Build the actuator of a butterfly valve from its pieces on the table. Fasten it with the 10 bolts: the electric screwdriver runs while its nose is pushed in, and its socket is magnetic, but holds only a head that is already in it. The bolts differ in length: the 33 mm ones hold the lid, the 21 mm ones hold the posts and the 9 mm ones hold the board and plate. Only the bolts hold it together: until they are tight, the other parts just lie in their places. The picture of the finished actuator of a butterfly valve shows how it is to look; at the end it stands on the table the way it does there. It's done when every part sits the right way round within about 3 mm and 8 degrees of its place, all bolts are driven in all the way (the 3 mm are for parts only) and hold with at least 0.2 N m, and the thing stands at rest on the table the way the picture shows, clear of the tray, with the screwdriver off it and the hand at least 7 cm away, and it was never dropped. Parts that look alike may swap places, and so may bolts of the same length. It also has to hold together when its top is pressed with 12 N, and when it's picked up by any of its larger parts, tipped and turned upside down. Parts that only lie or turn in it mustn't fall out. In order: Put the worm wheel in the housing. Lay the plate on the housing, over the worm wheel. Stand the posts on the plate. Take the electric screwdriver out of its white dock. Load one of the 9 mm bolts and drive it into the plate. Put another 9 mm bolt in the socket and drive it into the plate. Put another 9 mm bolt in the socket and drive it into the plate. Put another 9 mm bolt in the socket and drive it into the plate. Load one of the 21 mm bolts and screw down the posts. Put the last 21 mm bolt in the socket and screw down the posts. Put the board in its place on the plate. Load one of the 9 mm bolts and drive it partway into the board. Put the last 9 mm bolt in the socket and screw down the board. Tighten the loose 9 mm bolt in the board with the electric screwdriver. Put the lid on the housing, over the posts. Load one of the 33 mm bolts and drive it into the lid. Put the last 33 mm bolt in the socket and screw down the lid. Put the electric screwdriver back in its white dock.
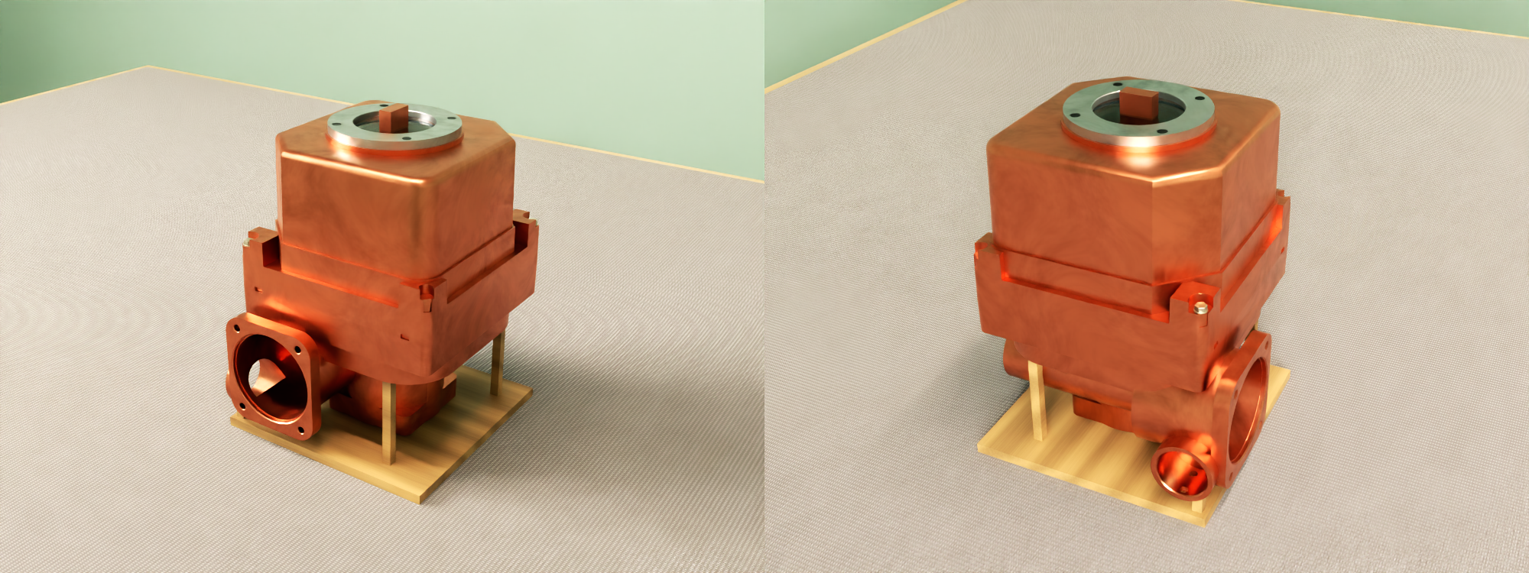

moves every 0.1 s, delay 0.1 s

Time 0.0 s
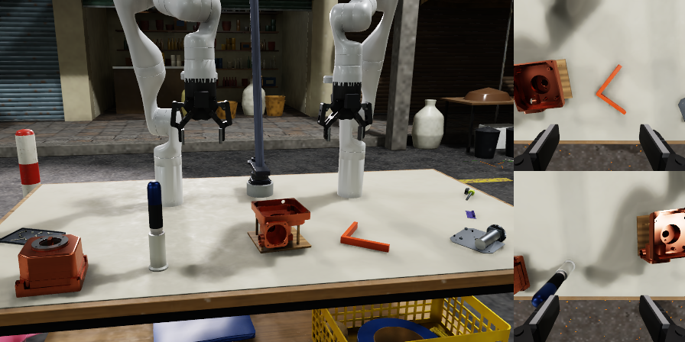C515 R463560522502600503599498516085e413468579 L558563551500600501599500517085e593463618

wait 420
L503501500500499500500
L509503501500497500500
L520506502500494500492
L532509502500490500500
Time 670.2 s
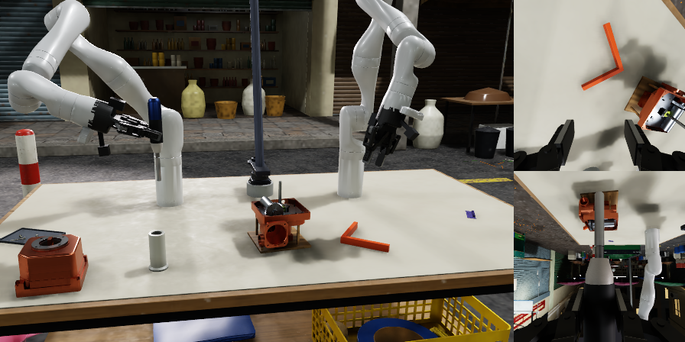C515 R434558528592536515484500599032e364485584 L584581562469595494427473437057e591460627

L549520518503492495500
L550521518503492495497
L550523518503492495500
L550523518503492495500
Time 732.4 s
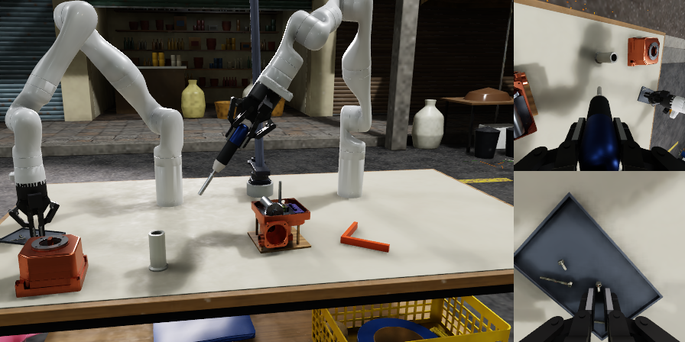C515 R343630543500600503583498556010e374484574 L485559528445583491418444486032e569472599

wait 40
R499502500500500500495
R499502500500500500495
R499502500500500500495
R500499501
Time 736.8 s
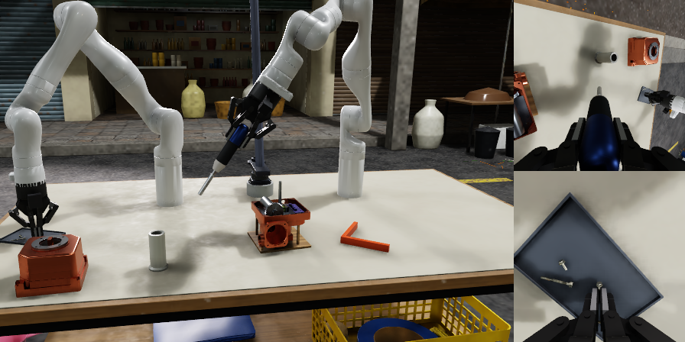C515 R342630543500600503583498556002e374484574 L485559528445583491418444486032e569472599

hold
R500502500
hold
hold
hold
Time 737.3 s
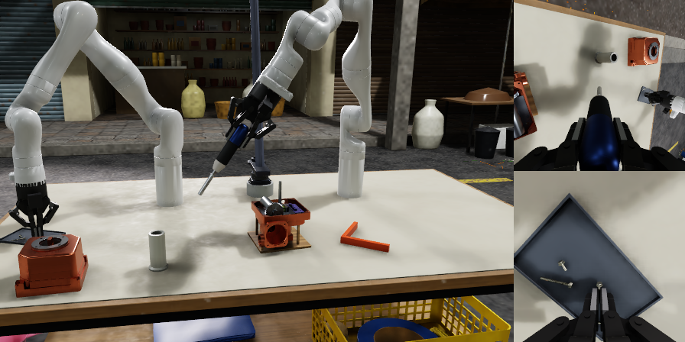C515 R342630543500600503583498556002e374484574 L485559528445583491418444486032e569472599

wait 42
R500497500 L502498503499501500500
R500491500 L505496507498502501500
R504484500499495499500 L512493515496505502500
R509482500499490498500 L519490522494508502500
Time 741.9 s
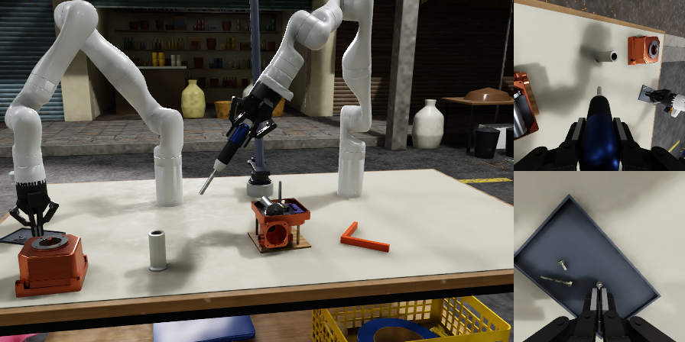C515 R343628543500600503582498557002e375482576 L487558531444582490418443489032e572470602

R516486501500484496500 L524487529492510502500
R521490500500479495500e496495513 L525486534491511503500
R524493500500476494500 L524488535492511503500
R526493500499474494500 L523489532492510502500
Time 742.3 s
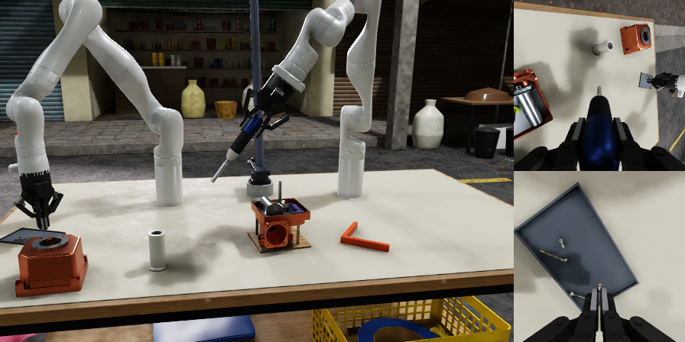C515 R349623543505600503568494573002e375480580 L495554541441580489420441506032e580464613

R527493500498473494500 L519491524494508502500
R528493500498473494500 L513493515496505502500
R528492500498474493500 L507497507499503501500
R528492500497473493500e491500512 L502498503
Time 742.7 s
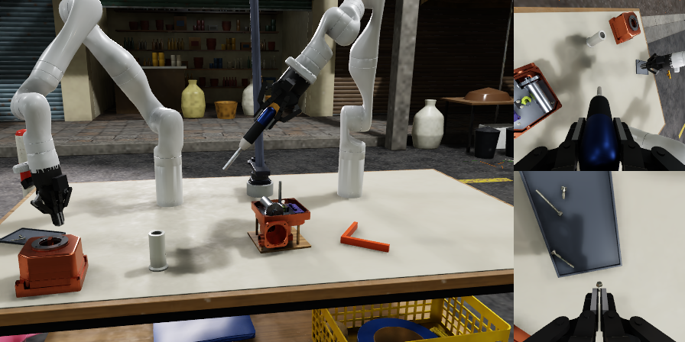C515 R362619542513599505529492595002e373478585 L504550552437577488423440521032e586460626

R526491500496473493500
R527491500495474492500
R528492501495474492500
R528493502494474492500
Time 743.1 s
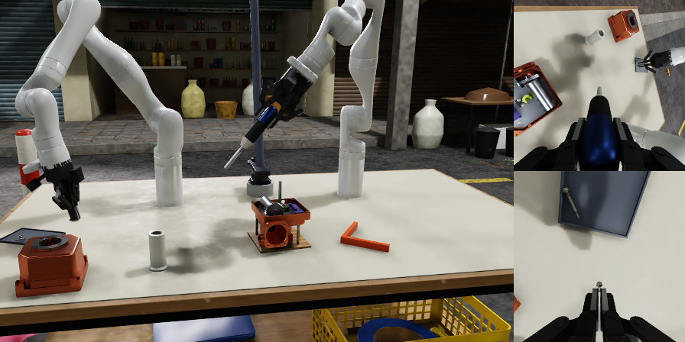C515 R374616541521598505490497599002e370478590 L504550553437577489423440521032e586460626

R529493500493474492500
R529493500493474492500
R529493500493475493500
R528492501492475492500e487506507
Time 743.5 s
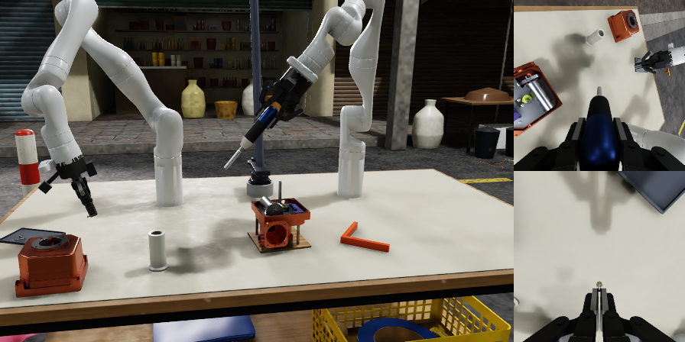C515 R385613541528596505457508590002e368479592 L504550553437577489423440521032e586460626

R528491501491475492500
R528492501491475492500
R528492501490475492500
R528493500490476491500
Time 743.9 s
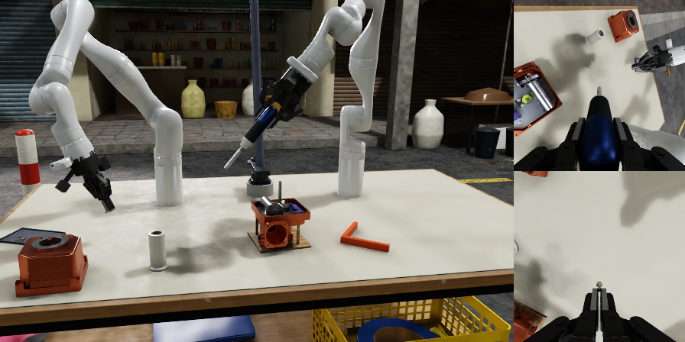C515 R398609541536593505429524566002e363481595 L504550553437577489423440521032e586460626

R528492500489476491500e482513504
R529492500488476491500
R528492500488477491500
R528492501488477491500
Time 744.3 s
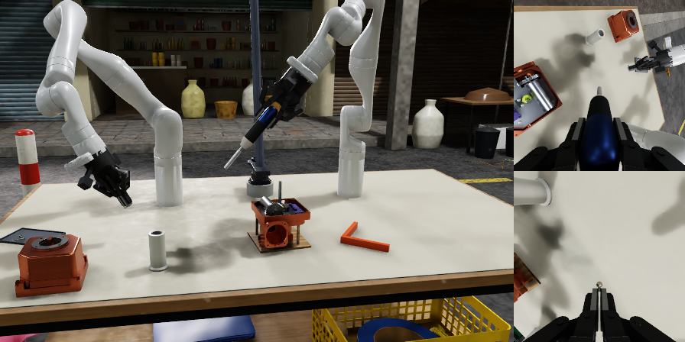C515 R411605541545589505415542531002e357485596 L504550553437577489423440521032e586460626

R527491501487477491500
R527491501486478491500
R527492501486478491500e481520498
R527492501485478491500
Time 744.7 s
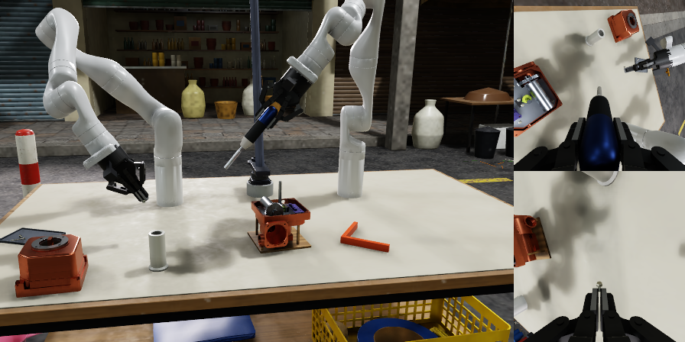C515 R424601542555583505418556488002e349493595 L504550553437577489423440521032e586460626

R527491501485479491500
R527491500484479491500
R528491499484479491500
R528491499484479491500
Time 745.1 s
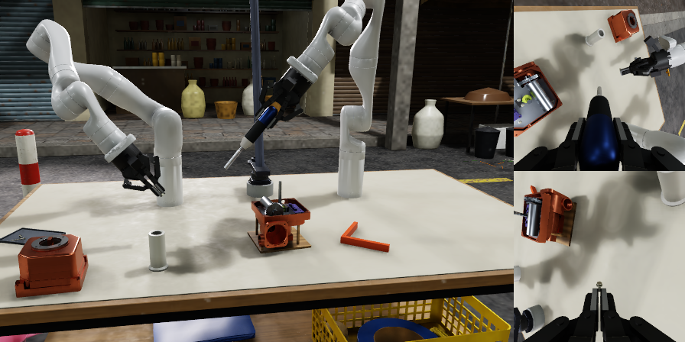C515 R436596542564577506435558450002e342502592 L504550553437577489423440521032e586460626

R529492500483480490500e485530486
R528493500482481490500
R527492501482481490500
R527491501482482491500
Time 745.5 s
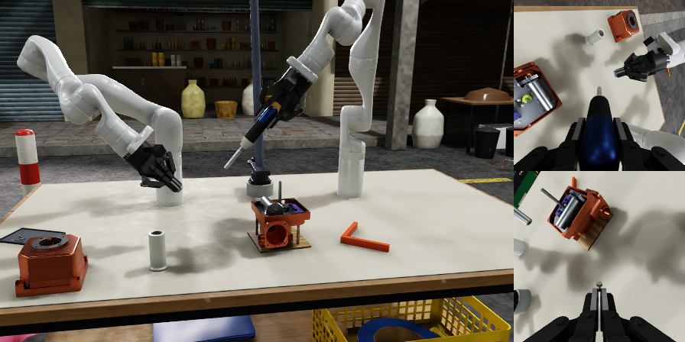C515 R448593543572570507462548421002e337514586 L504550553437577489423440521032e586460626

R527492502482482491500
R528492501481482490500
R528492501481483490500
R526492501481485491500
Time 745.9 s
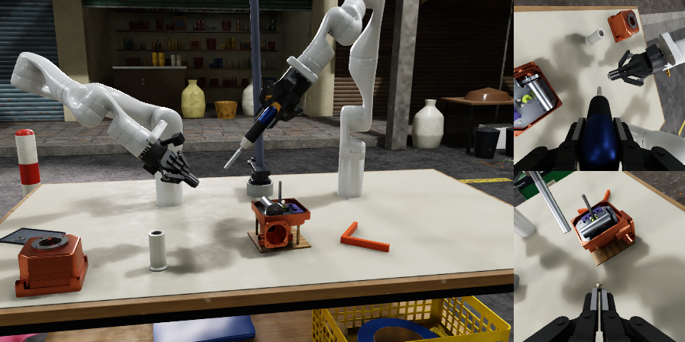C515 R459589544578562509491526404002e335526578 L504550553437577489423440521032e586460626

R522493501483487492500e498527484
R517494500486489493500
R513496500490492495500
R509497499494495497500
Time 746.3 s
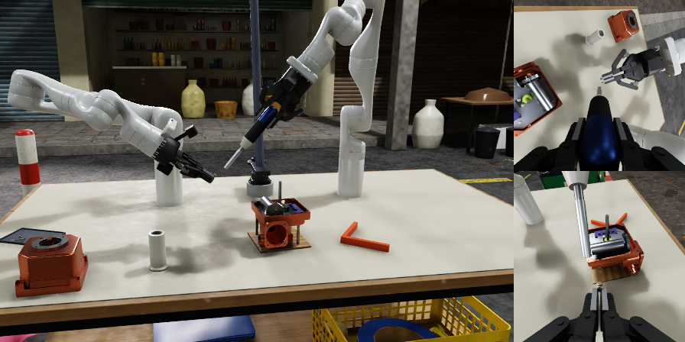C515 R468587545583555511511503401002e335535572 L504550553437577489423440521032e586460626

R505498500497498498500
hold
hold
R500500500500500500500
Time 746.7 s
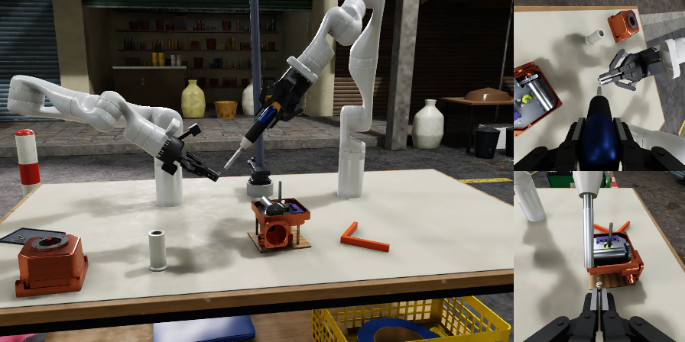C515 R469586545584554511514498401002e335536571 L504550553437577489423440521032e586460626

R500500500
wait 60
R501499501
R504498504
R506497508
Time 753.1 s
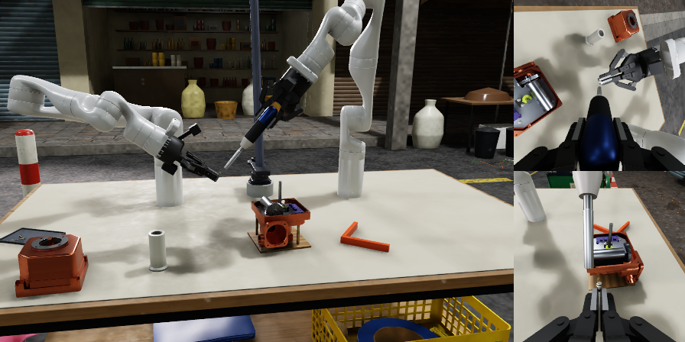C515 R470586545584554511514498401002e335536571 L504550553437577489423440521032e586460626

R507496509
R506496507
R504496504
R502497502
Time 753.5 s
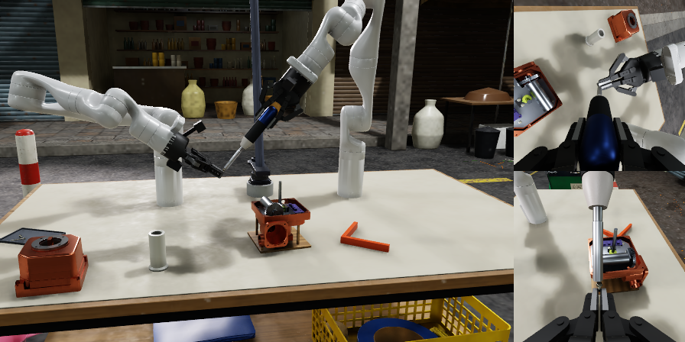C515 R473584549583554511514499401002e336533571 L504550553437577489423440521032e586460626

R502499500
R503500500500500502500
R502499500499500508500
R500498499497500513500
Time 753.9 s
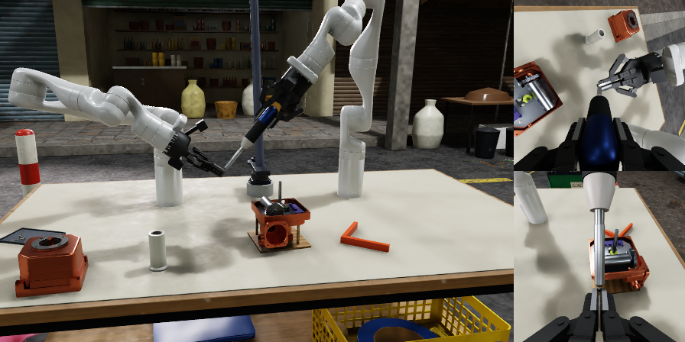C515 R473584549582556511514499401002e337531570 L504550553437577489423440521032e586460626

R499497499497500515500
R499497500497500515500 L499499500502497501500
R500497500498500514500 L500499500510488503500e492499503
R500497500498500512500 L500499499516480504500e486499505
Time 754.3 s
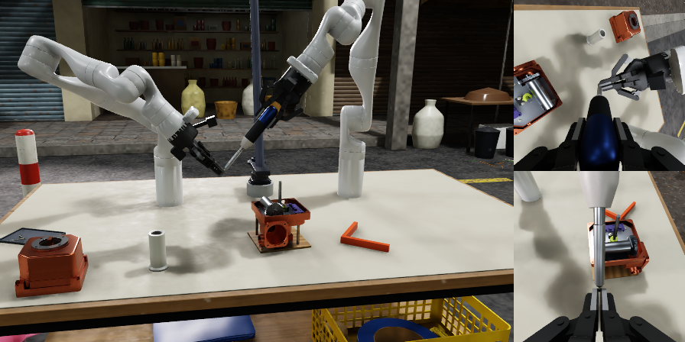C515 R473583549566575508515498401002e352506571 L504550553437577489422438512032e584460627

R500497500499500508500 L499499499519477504500e486499505
L499499500519476503500e486500505
L499500499519476503500e487500505
L499500499519476504500e487500504
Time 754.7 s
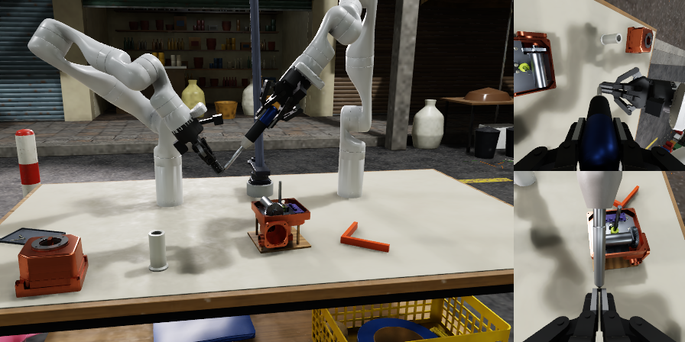C515 R473583549560580508515498401002e357499571 L504550552437577490429438468032e578460629

L499500499519476504500e487500504
L499500500519476504500e486500504
L499499500519476504500e486501504
R500500500500500500500 L499499499519476504500e486501504
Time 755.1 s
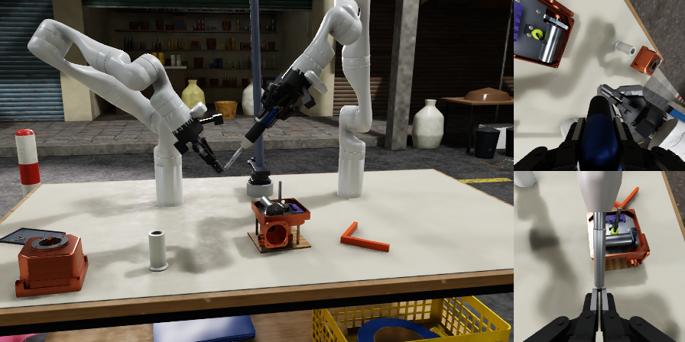C515 R473582549560579508515498401002e357500571 L504550552437577490446448434032e574460630

L500499499515482503500
R501498501 L500499499507491502500
hold
R500499500
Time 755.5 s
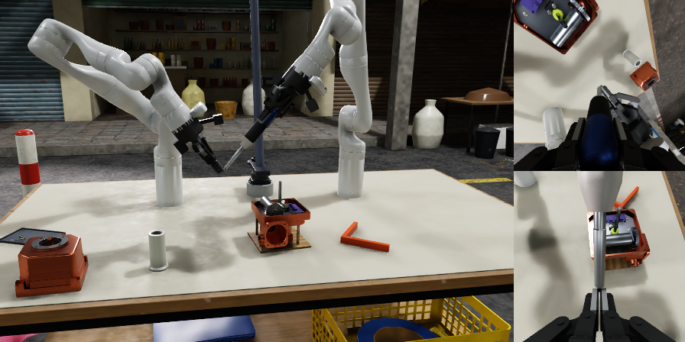C515 R473582549560580507515498401002e357499571 L504549552437577490464460416032e570460631

hold
R500500500
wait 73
R501501500500500500506
hold
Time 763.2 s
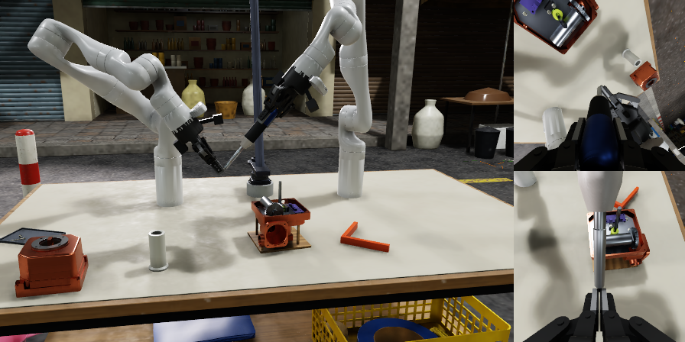C515 R473582549560580507515498401002e357499571 L504549552437577490463460416032e570461631

hold
R499500500
R498499500
R495495499
